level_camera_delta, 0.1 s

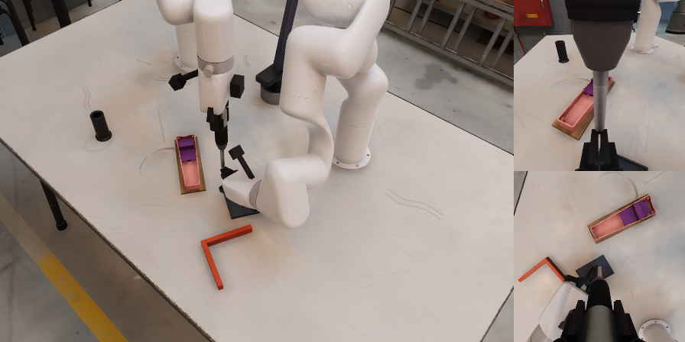R -81 730 792, -1 100 0, 25 0 97, 31. L -65 909 771, -56 41 72, 79 0 61, 2. Camera 1001, 1 76 65, 100 -1 0

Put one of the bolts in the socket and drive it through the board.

R500500500500481500469 L500499500500500500498
